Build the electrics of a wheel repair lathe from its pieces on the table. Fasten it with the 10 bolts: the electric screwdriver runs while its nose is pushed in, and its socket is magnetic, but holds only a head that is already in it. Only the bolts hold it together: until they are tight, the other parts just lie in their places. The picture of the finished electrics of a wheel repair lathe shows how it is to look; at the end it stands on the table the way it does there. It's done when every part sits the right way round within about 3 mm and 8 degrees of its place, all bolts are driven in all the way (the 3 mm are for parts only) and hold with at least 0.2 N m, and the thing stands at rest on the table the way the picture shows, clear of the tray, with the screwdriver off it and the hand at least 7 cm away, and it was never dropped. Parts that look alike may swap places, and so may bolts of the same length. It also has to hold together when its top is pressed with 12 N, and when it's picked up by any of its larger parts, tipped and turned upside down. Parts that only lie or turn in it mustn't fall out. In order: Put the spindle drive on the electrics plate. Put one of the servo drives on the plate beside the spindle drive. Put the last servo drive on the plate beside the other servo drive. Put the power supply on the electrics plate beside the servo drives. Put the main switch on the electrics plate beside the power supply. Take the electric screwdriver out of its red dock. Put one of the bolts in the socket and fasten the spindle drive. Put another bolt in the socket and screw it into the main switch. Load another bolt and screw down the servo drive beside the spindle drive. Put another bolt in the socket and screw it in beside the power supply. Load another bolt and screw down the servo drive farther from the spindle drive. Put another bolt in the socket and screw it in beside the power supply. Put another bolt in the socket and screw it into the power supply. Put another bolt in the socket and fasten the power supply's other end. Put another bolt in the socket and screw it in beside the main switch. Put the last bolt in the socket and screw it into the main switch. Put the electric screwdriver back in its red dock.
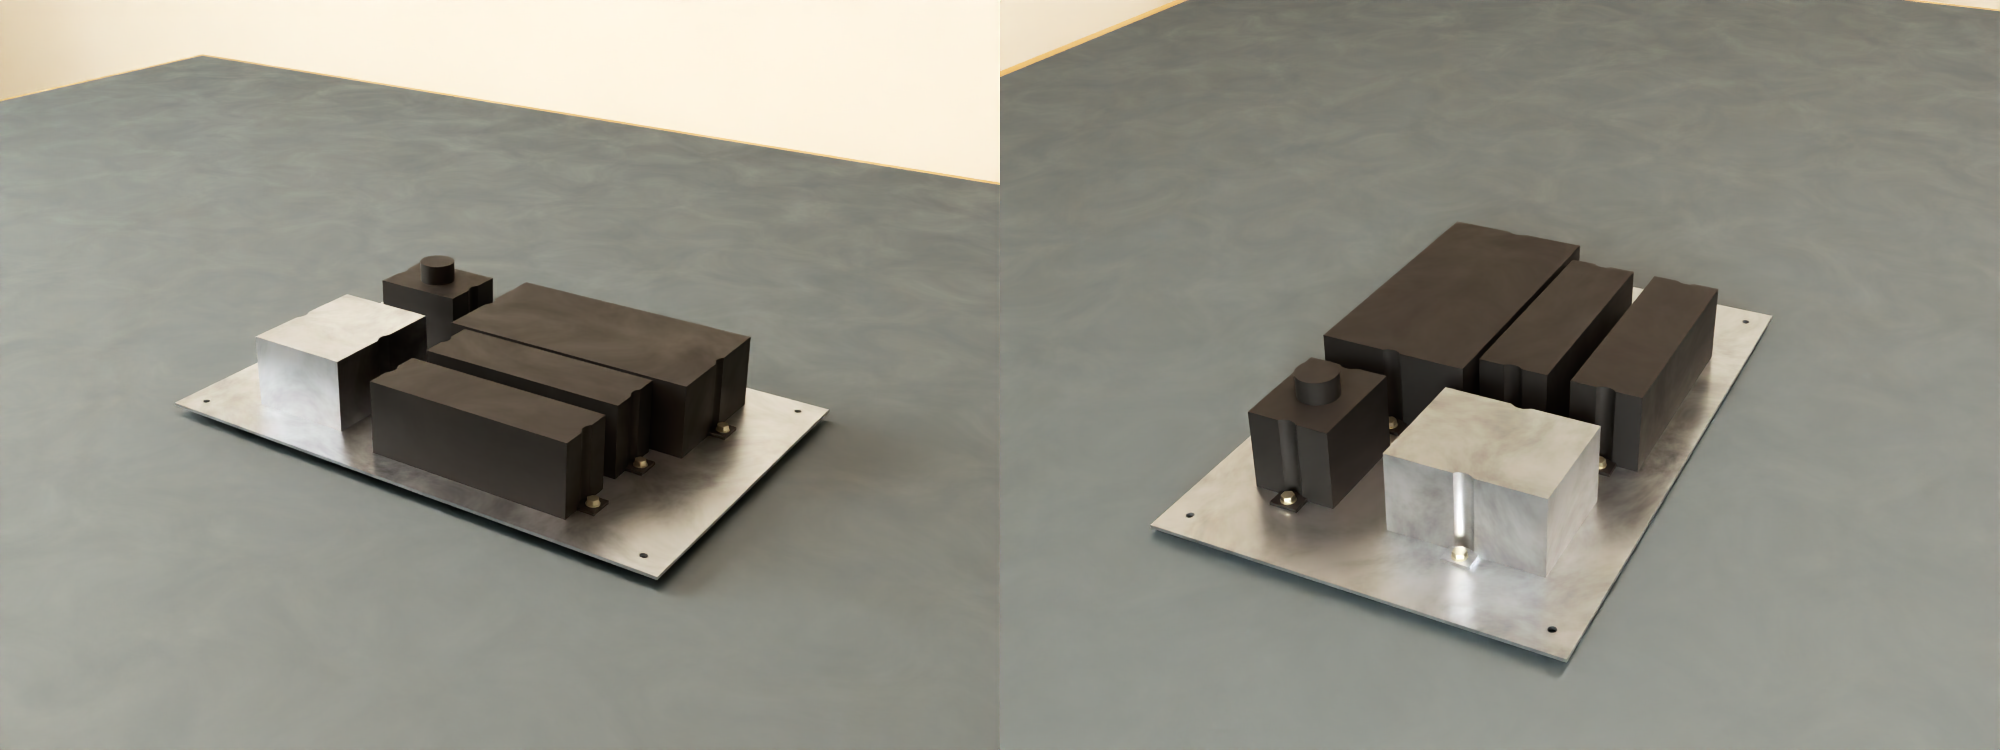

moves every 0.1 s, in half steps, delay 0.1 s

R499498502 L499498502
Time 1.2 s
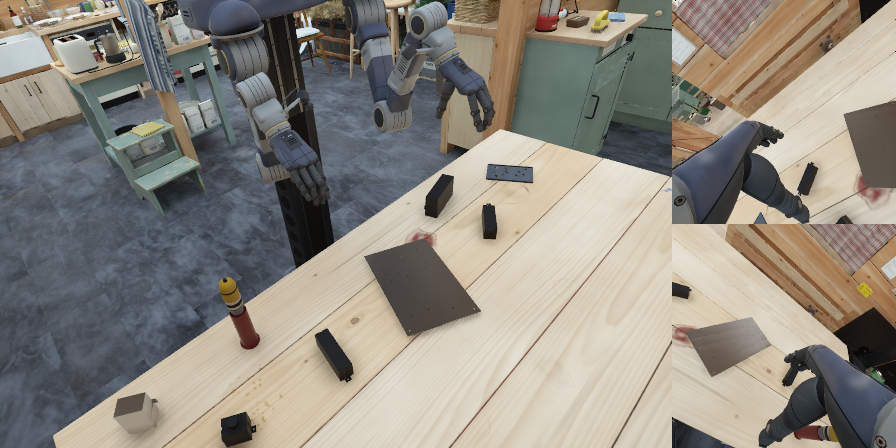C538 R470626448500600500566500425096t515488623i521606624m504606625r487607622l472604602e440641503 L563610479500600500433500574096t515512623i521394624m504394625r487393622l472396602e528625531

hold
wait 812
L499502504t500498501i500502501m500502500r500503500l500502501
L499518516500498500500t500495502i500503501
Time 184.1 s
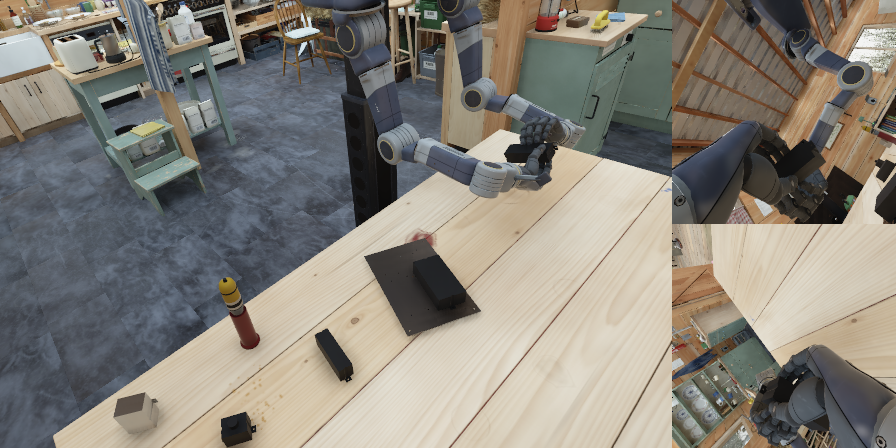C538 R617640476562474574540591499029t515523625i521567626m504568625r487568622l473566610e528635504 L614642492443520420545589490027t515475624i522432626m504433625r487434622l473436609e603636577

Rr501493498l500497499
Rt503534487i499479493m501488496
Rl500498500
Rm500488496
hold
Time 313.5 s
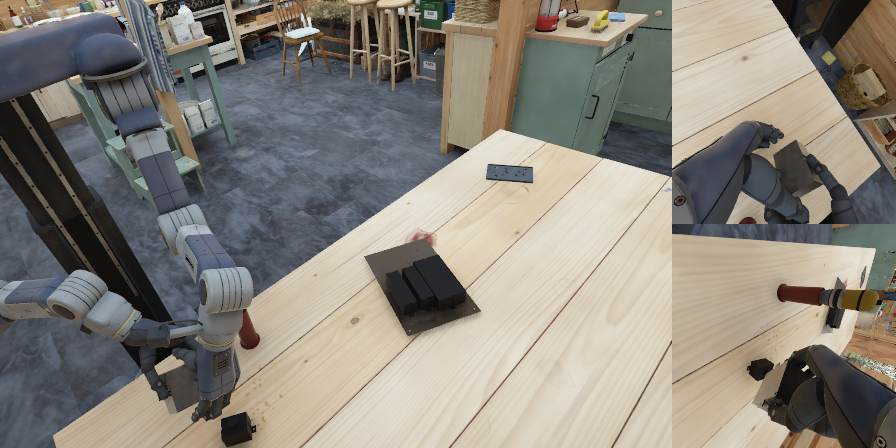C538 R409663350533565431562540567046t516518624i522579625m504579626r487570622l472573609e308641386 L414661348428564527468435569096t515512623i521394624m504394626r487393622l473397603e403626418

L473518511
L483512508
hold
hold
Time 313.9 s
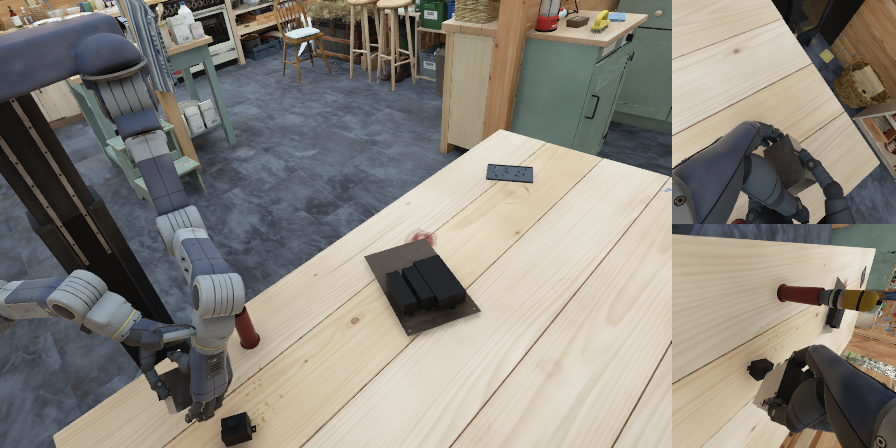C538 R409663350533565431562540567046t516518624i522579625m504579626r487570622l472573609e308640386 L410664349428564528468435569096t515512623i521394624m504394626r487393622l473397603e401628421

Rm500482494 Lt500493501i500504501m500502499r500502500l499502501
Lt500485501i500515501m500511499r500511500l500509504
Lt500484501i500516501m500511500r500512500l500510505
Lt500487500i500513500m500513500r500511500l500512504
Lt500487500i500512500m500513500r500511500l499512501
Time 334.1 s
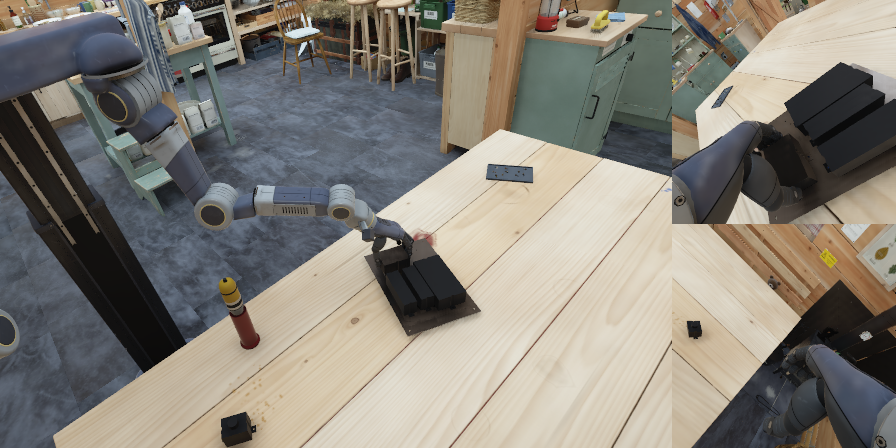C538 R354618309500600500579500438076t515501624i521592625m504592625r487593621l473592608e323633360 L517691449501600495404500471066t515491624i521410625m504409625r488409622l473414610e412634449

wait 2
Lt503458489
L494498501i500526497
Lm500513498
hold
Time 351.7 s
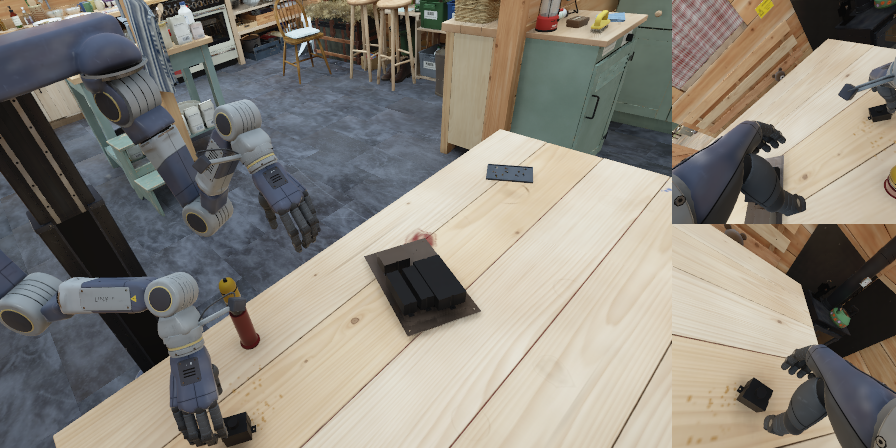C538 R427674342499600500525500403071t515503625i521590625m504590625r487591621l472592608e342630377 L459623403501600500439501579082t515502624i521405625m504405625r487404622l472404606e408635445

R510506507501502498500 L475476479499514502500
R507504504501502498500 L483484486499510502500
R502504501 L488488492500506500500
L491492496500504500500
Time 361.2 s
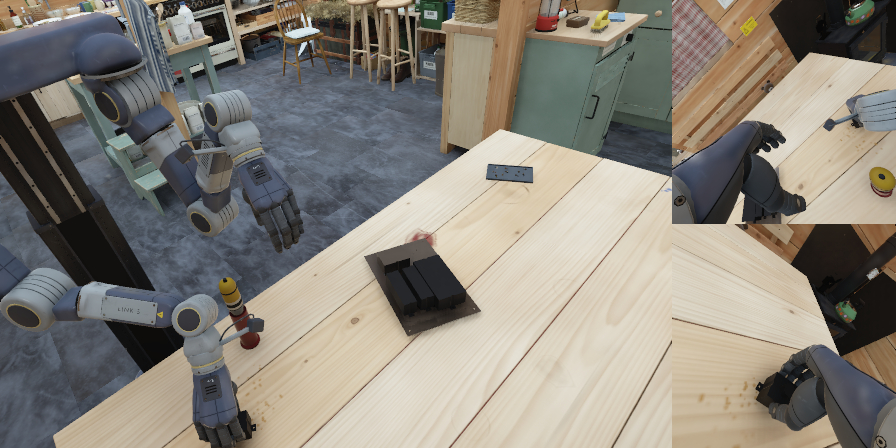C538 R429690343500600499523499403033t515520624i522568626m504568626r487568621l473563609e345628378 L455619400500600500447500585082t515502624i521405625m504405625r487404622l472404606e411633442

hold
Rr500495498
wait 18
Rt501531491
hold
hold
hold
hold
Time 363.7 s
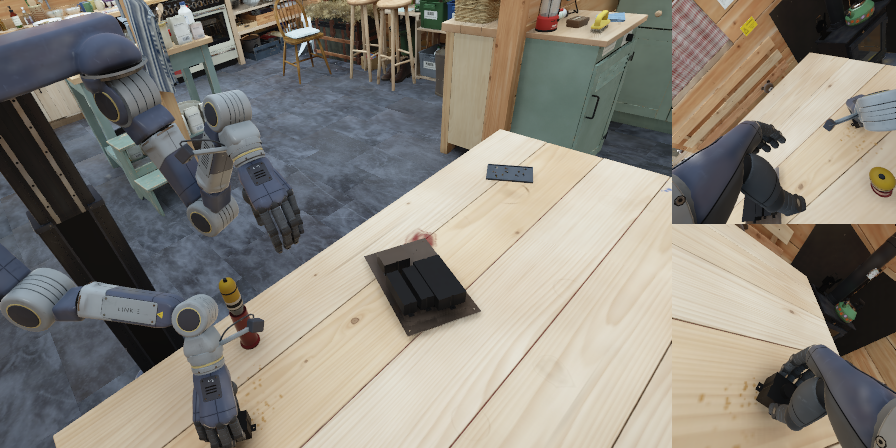C538 R429690343500600499523499403033t515520625i522568626m504568626r487568621l473563609e345628378 L455619400500600500447500585082t515502624i521405625m504405625r487404622l472404606e411633442

Rt500531491i499483495m500490497r501496499
hold
hold
Rt501530491
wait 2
Rt501531491m501490496
hold
R497496501
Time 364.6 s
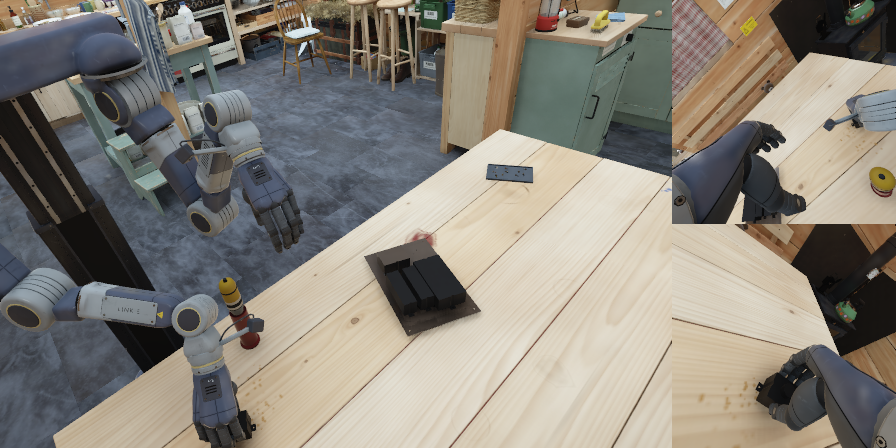C538 R429690343500600499523499403033t515520625i522568626m504568626r488568621l473563609e345628378 L455619400500600500447500585082t515502624i521405625m504405625r487404622l472404606e411633442

R499480502
R498462499
R489448495
R476446489
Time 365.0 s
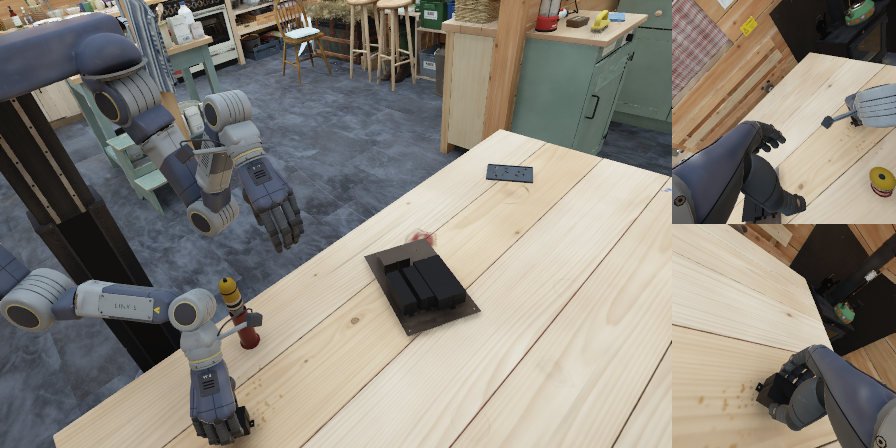C538 R429683342500600499524499403033t515520625i522568626m505568626r488568621l473563609e343629378 L455619400500600500447500585082t515502624i521405625m504405625r487404622l472404606e411633442

R458456480500492500500
R443470474500484500500
R427478469500480500500
R417480462500478500500t502531490
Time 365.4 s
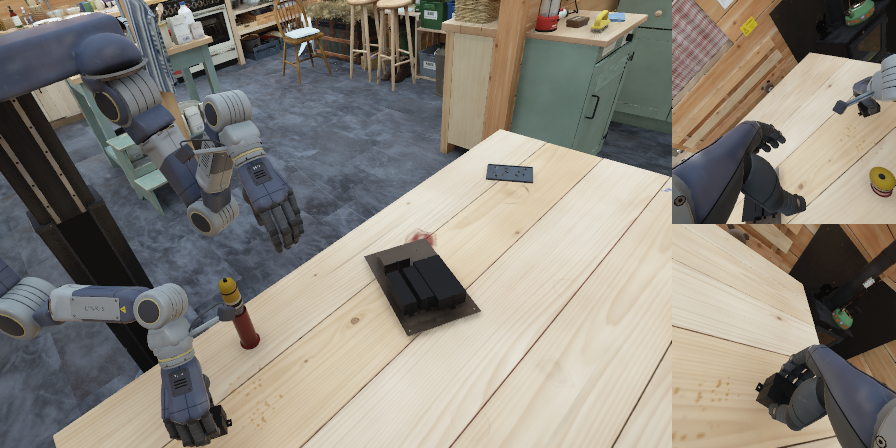C538 R418676337500600500533499406033t515520625i522568626m505568626r488568621l473563609e331635378 L455619400500600500447500585082t515502624i521405625m504405625r487404622l472404606e411633442

R413484462500478500500
R414484463500480500500
R416484464500480500500t502532490
R418484465499478502500i498482495
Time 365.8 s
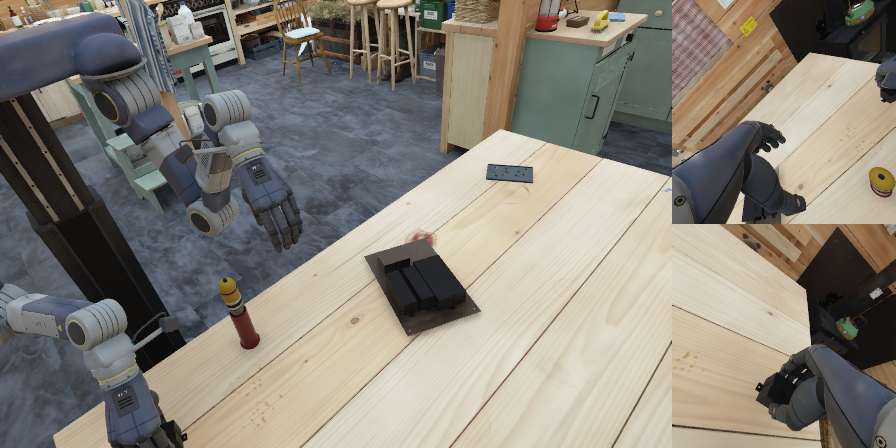C538 R399673329501600500548500412033t515520624i522568626m505568626r488568621l473563609e314640381 L455619400500600500447500585082t515502624i521405625m504405625r487404622l472404606e411633442

R416484467499478502500
R415482466500480500500
R416482464500480500500
R416480464500478500500
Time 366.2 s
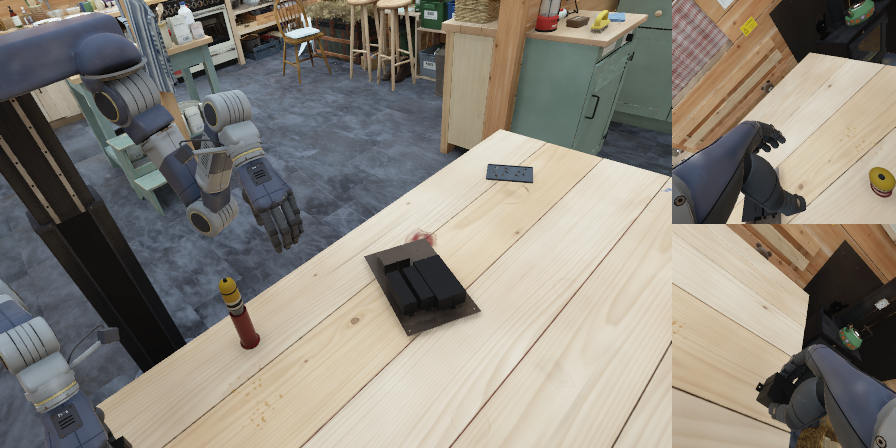C538 R381669321500600500561500421033t515520624i520568626m504568626r488568621l473563609e305640387 L455619400500600500447500585082t515502624i521405625m504405625r487404622l472404606e411633442

R416480464500478500500t501531491i500483495
R416480464501478503500
R425484468501482503500
R440488475500484500500t501530491
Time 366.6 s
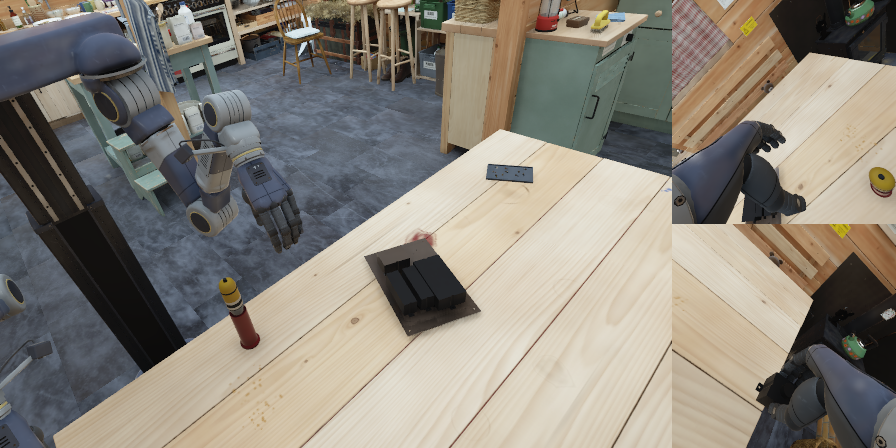C538 R363665313500600500573500432033t515520624i521568626m504568626r488568621l473563609e303640390 L455619400500600500447500585082t515502624i521405625m504405625r487404622l472404606e411633442

R454490482500488500500
R465490487499492502500
R476494494499494502500
R483496496
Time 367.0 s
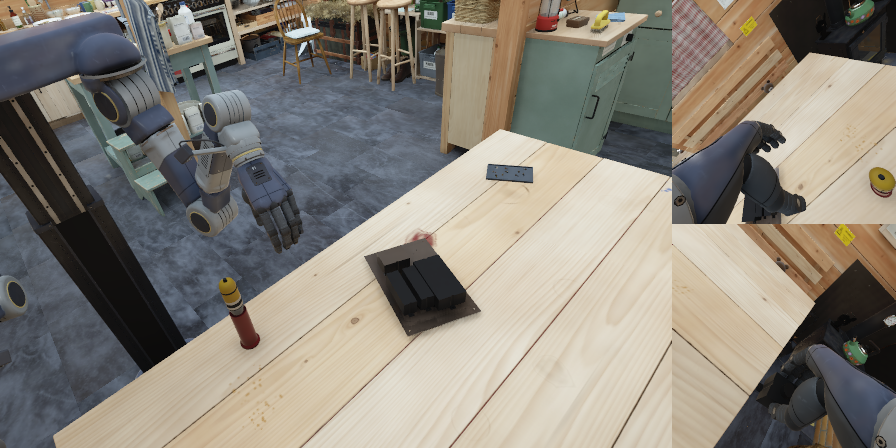C538 R356664310500600500577500437033t515520624i521568626m504568626r488568621l473563609e304640390 L455619400500600500447500585082t515502624i521405625m504405625r487404622l472404606e411633442

R489498498
R494498498500498500500
R496498499
hold
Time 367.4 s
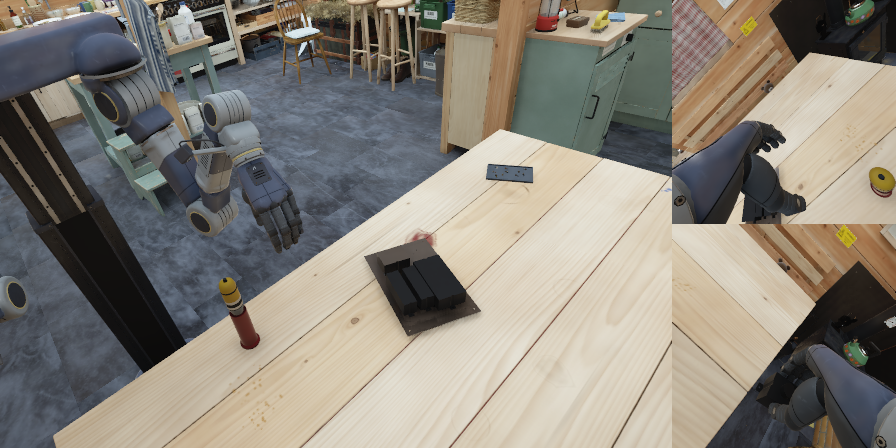C538 R354663310500600500579500438033t515520624i521568626m504568626r488568621l473563609e305640390 L455619400500600500447500585082t515502624i521405625m504405625r487404622l472404606e411633442

hold
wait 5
B500502500
B500506500
B501511500
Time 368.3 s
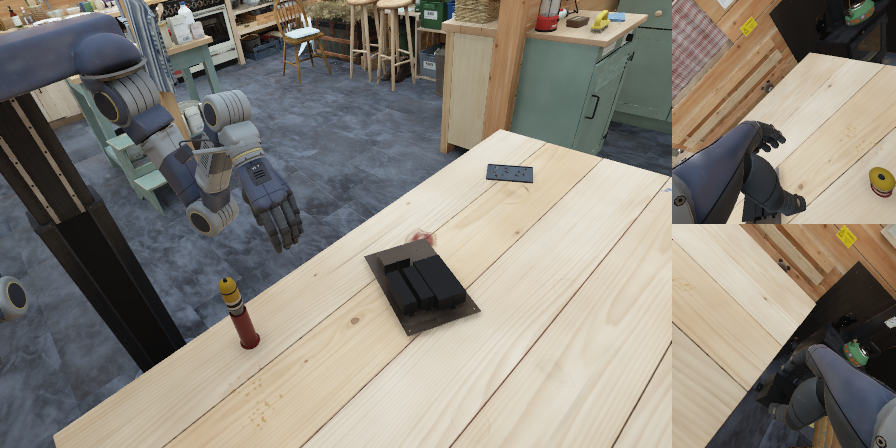C538 R354663310500600500579500438033t515520624i521568626m504568626r488568621l473563609e306640390 L455619400500600500447500585082t515502624i521405625m504405625r487404622l472404606e412633443

B502517500
B502524501
B502530501
B503534501
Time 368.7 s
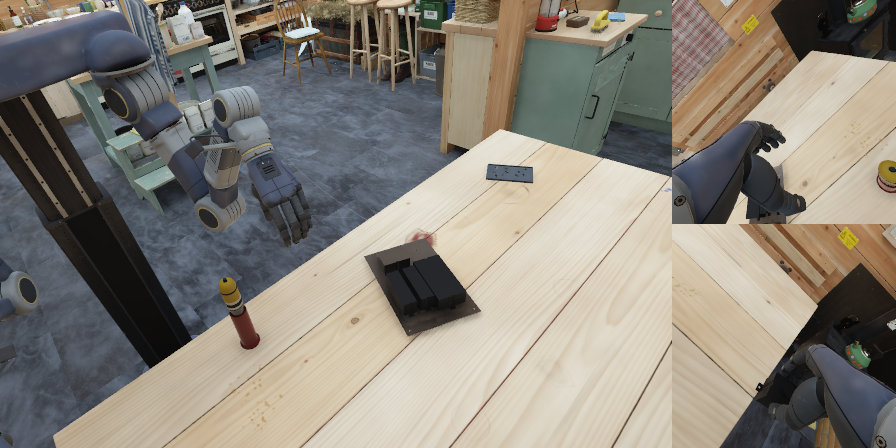C538 R360664314500600500579500438033t515520624i521568626m504568626r488568621l473563609e311640394 L460619404501600500447500585082t515502624i521405625m504405625r487404622l472404606e417633447

B503539500
B503544500
B504548501
B505552501
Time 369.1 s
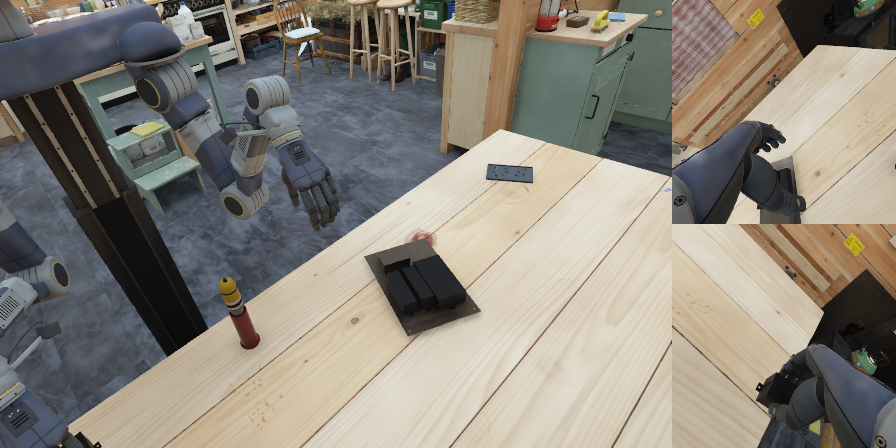C538 R376663326500600500579500438033t515520624i521568626m504568626r488568621l473563609e329640408 L476619416500600500447500585082t515502624i521405625m504405625r487404622l472404606e435633461

B505557501
B504560501
B504562501
B505565501
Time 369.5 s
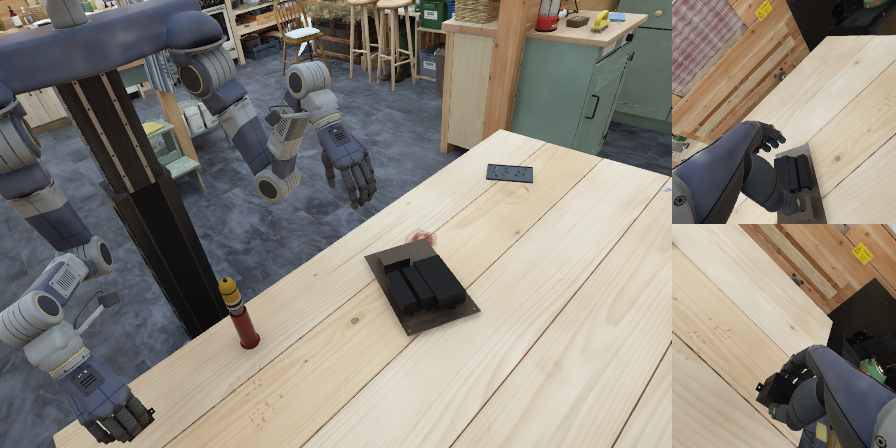C538 R396663341500600500579500439033t515520624i521568626m504568626r488568621l473563609e349640424 L497619432500600500446500584082t515502624i521405625m504405625r487404622l472404606e456633477

B506567501
B506569501
B505570502
B505570502
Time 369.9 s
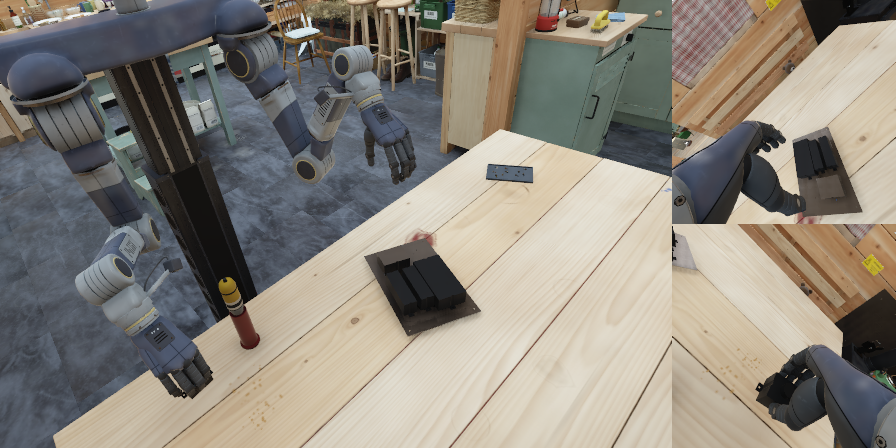C538 R417663357500600500579500439033t515520624i521568626m504568626r488568621l473563609e367640437 L517619448500600500446500584082t515502624i521405625m504405625r487404622l472404606e473633491

B506570501
B506570501
B506569501
B505568501
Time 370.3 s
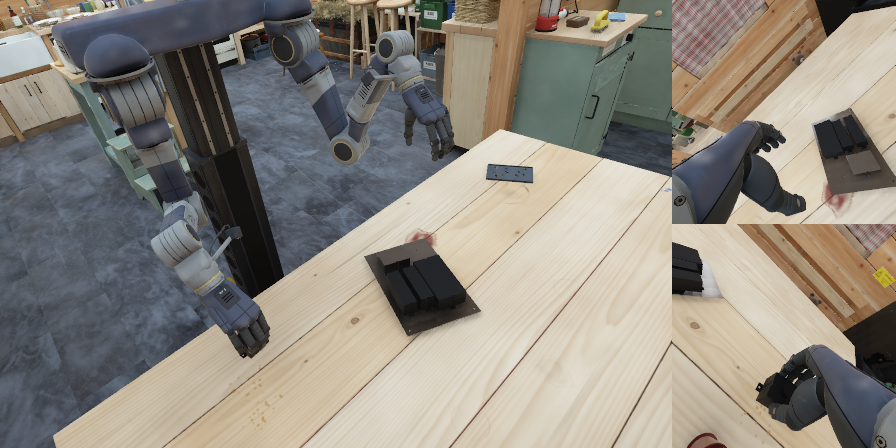C538 R445663379500600500579500439033t515520624i521568626m504568626r488568621l473563609e398640461 L545619471500600500446500584082t515502624i521405625m504405625r487404622l472404606e504633515

B505566501
B505564501
B505561501
B504558501
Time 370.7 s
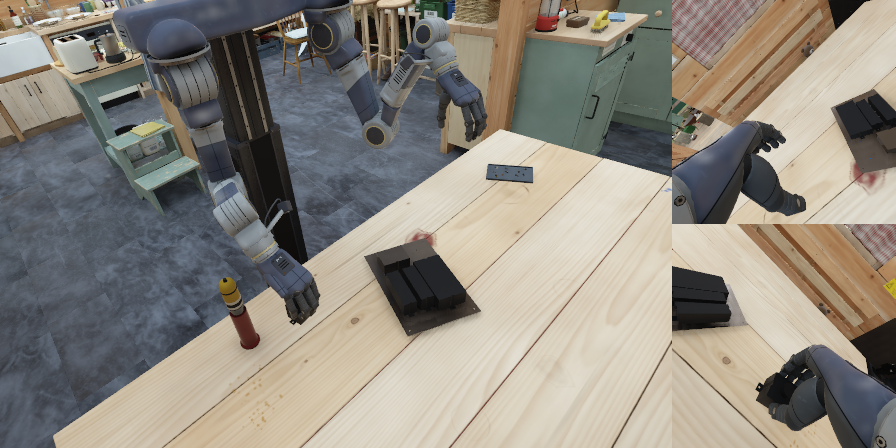C538 R469663397500600500580500439033t515520624i521568626m504568626r488568621l473563609e420640478 L568619489500600500445500584082t515502624i521405625m504405625r487404622l472404606e526633533

B504554501
B504550501
B504545501
B503541501
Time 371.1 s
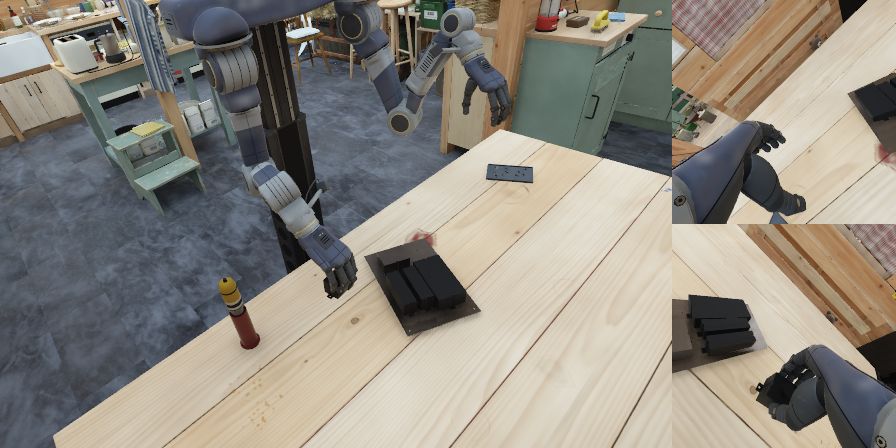C538 R487663412500600500580500440033t515520624i521568626m504568626r488568621l473563609e438640492 L586619504500600500445500584082t515502624i521405625m504405625r487404622l472404606e544633547

B503536501
B503531500
B502525500
B501520500
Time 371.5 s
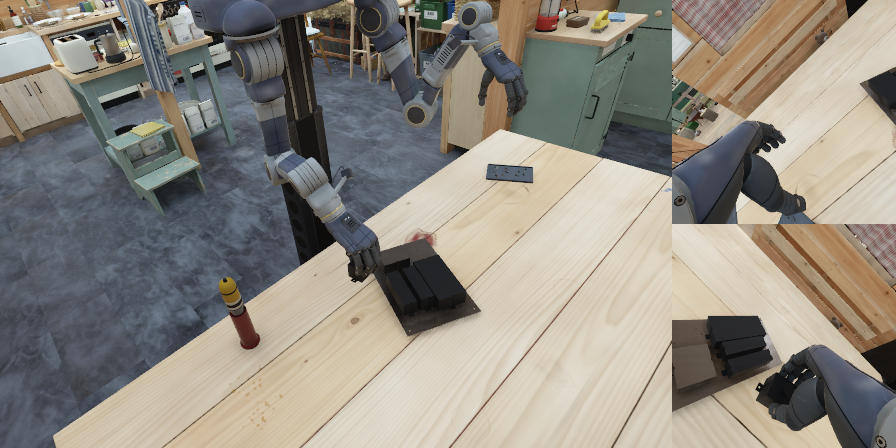C538 R500663421500600500580500440033t515520624i521568626m504568626r488568621l473563609e449640501 L598619514500600500445500584082t515502624i521405625m504405625r487404622l472404606e554633556

B501514501
B501508500
hold
hold
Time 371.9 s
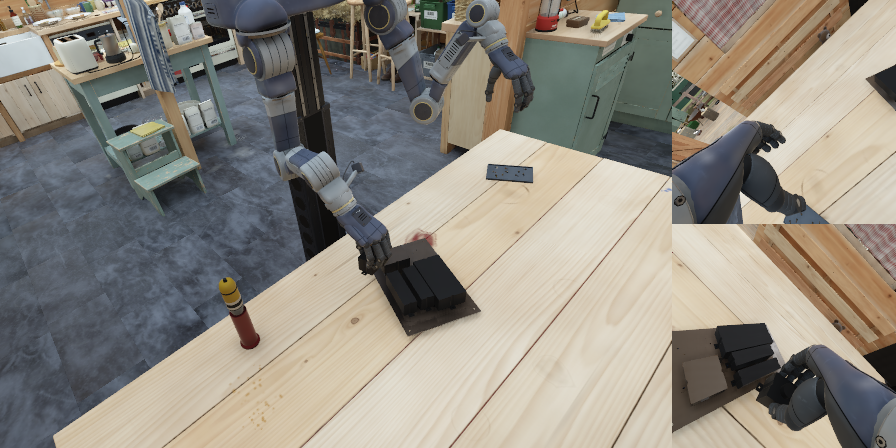C538 R504663425500600500580500440033t515520624i521568626m504568626r488568621l473563609e452640503 L603619517500600500445500584082t515502624i521405625m504405625r487404622l472404606e558633558

hold
Rr500496498
hold
hold
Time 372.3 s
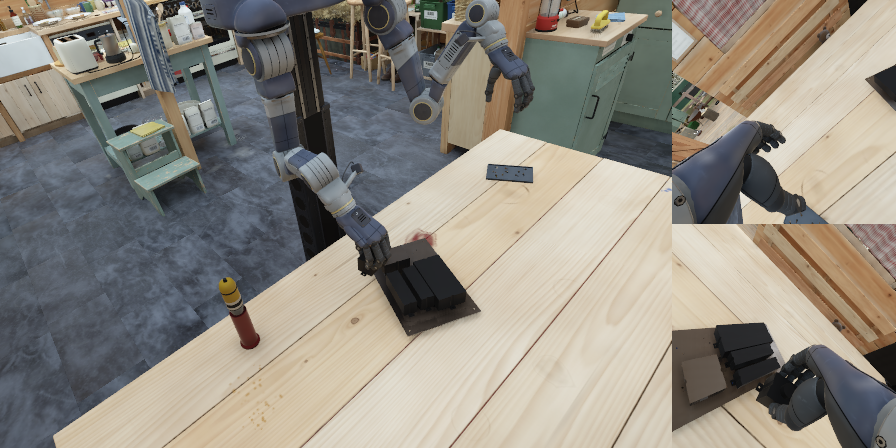C538 R503663424500600500580500440033t515520624i521568626m504568626r488568621l473563609e452640503 L602619516500600500445500584082t515502624i521405625m504405625r487404622l472404606e558633558

Rr500497499
hold
hold
hold
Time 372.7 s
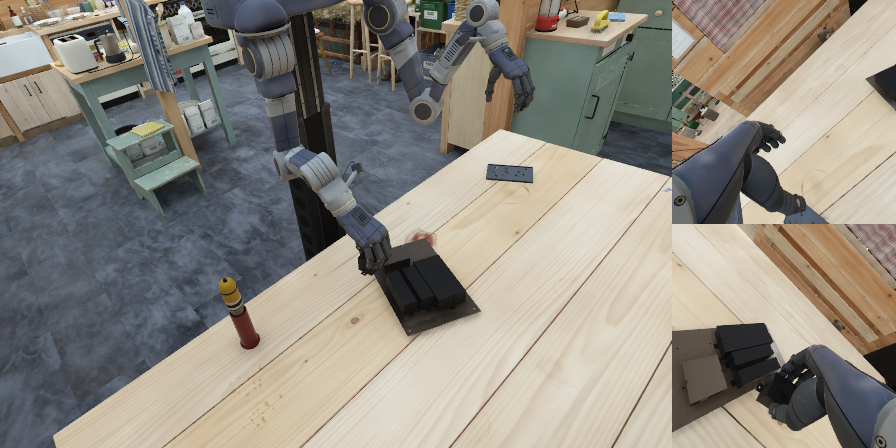C538 R503663424500600500580500440033t515520624i521568626m504568626r487568621l473563609e452640503 L602619517500600500445500584082t515502624i521405625m504405625r487404622l472404606e558633558

hold
hold
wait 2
R502500504500506500500
R508502510500516500500
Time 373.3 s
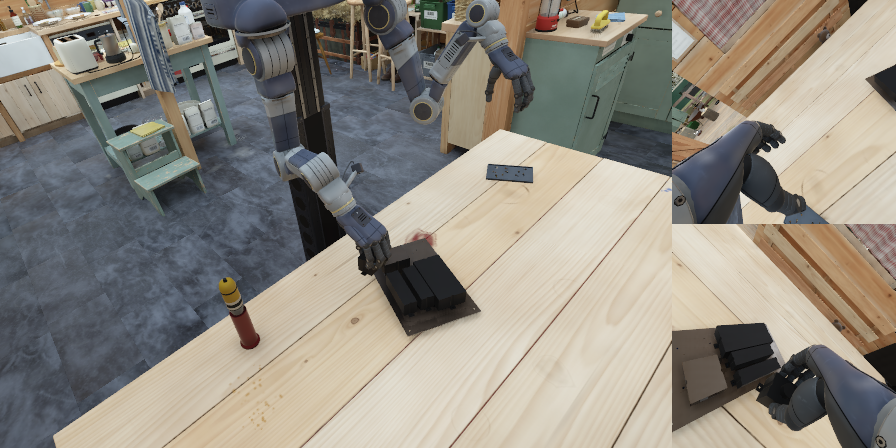C538 R504663425500600500579500439033t515520624i521568626m504568626r487568621l473563609e452640504 L602619517500600500445500584082t515502624i521405625m504405625r487404622l472404606e558633558

R512504515500526500500
R517504518500532500500
R518506519500536500500
R520506518498536499500
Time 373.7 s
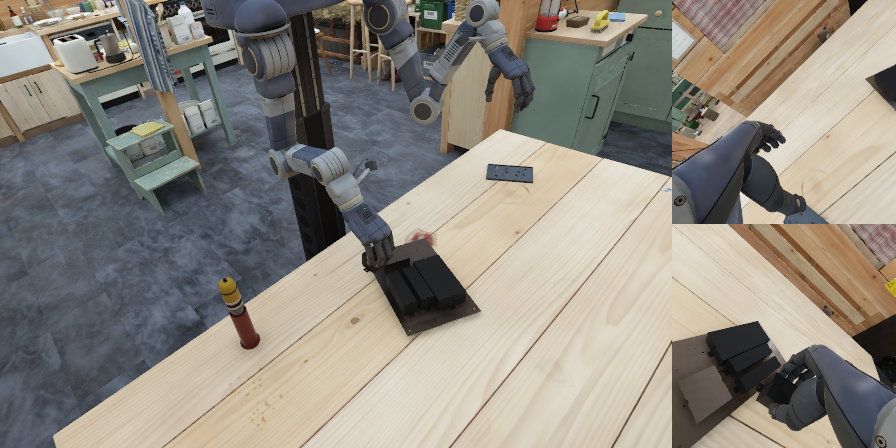C538 R507665428499600501563501422033t515520624i521568626m504568626r487568621l473563609e448640507 L602619517500600500445500584082t515502624i521405625m504405625r487404622l472404606e558633558

R520504518498536499500
R517504518500536500500
R517504518500536500500
R520504518500536500500
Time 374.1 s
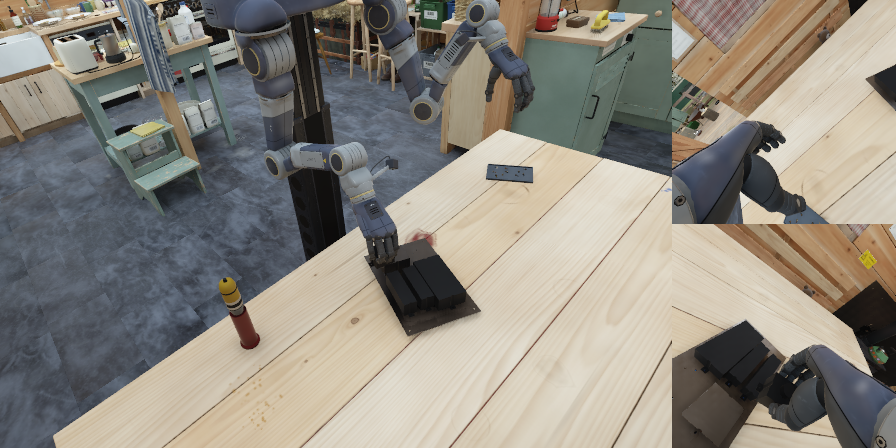C538 R511666432499600500539500408033t515520624i521568626m504568626r487568621l473563609e447640507 L602619517500600500445500584082t515502624i521405625m504405625r487404622l472404606e558633558

R520504518500536500500
R517504518500538500500
R518504516500538500500
R518506516500536500500
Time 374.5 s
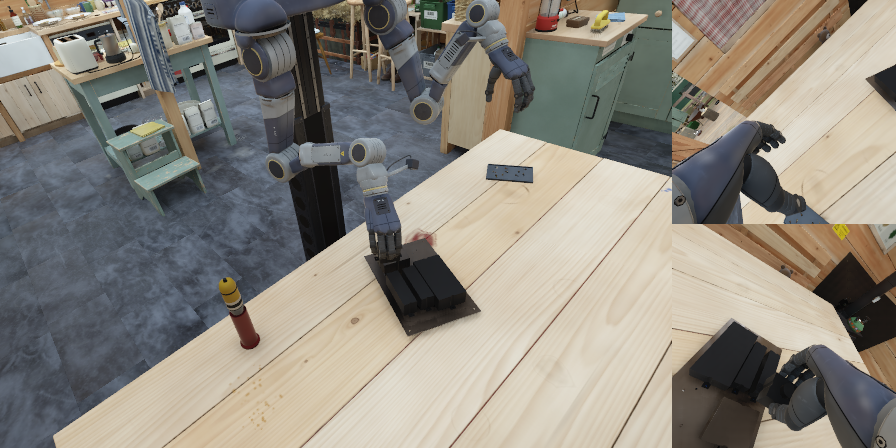C538 R515667435499600500515500401033t515520624i521568626m504568626r487568621l473563609e448640504 L602619517500600500445500584082t515502624i521405625m504405625r487404622l472404606e558633558

R518506516500536500500
R516504515500536500500
R518504516500536500500r500498500
R517504518500536500500
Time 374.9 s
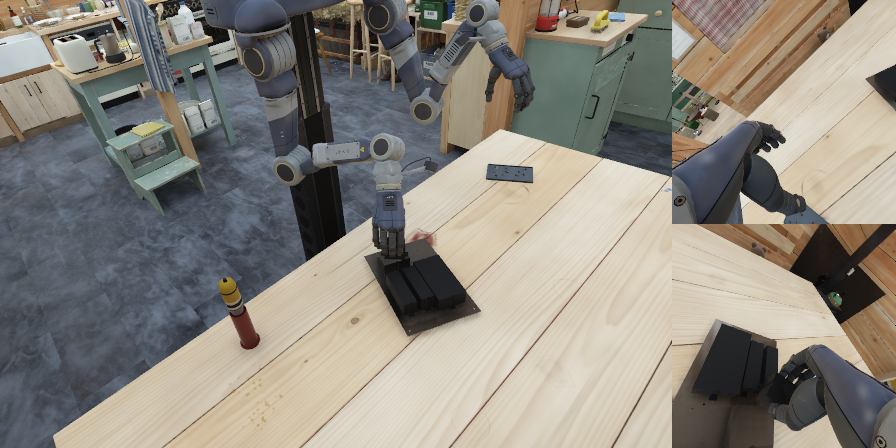C538 R520669439499600499484499401033t515520624i521568626m504568626r487568621l473563609e456640498 L602619517500600500445500584082t515502624i521405625m504405625r487404622l472404606e558633558

R518504519500536500500
R520504518500536500500r500496499
R520506518500536500500
R518506516500536500500
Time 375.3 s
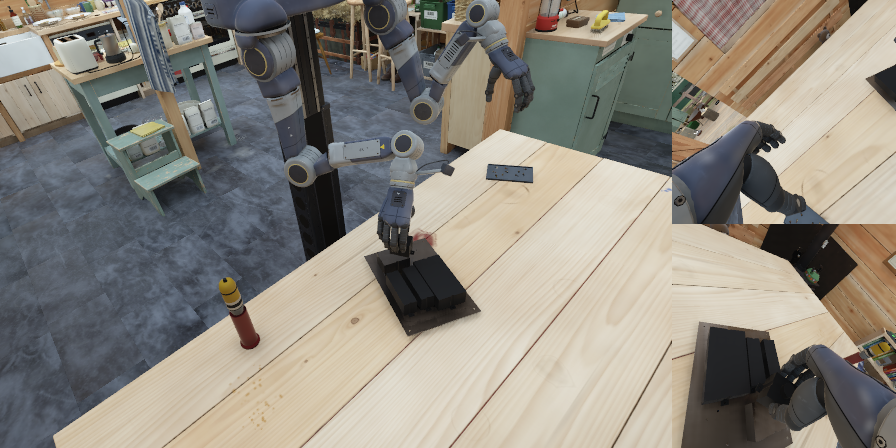C538 R524670443499600499458499409033t515520624i521568626m504568626r487568621l473563609e464639494 L602619517500600500445500584082t515502624i521405625m504405625r487404622l472404606e558633558

R518504516500536500500
R520502518501536498500
R520504518501536498500
R517504518500536500500
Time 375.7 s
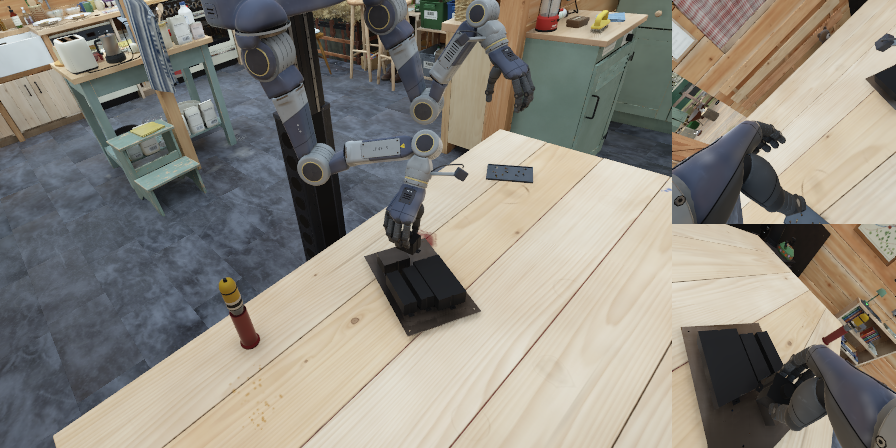C538 R529671446499600499435499424033t515520624i521568626m504568626r487568621l473563609e474637491 L602619517500600500445500584082t515502624i521405625m504405625r487404622l472404606e558633558

R517504518500536500500
R518504516500536500500e554482516
R516506515500536500500e558478536
R518506519501536498500e559474538
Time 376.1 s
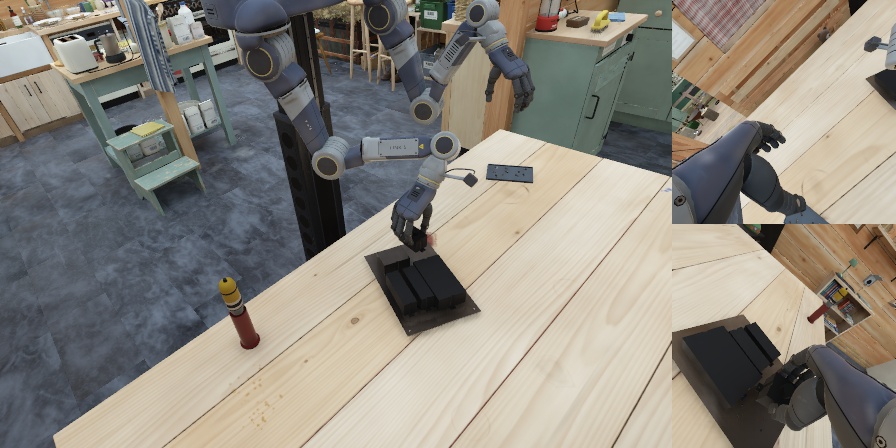C538 R533673450498600499416498445033t515520624i521568626m504568626r487568621l473563609e485633495 L602619517500600500445500584082t515502624i521405625m504405625r487404622l472404606e558633558

R517504518501532498500e552474527
R512504515500528500500
R508502510500522500500e532480509
R506502506500516500500
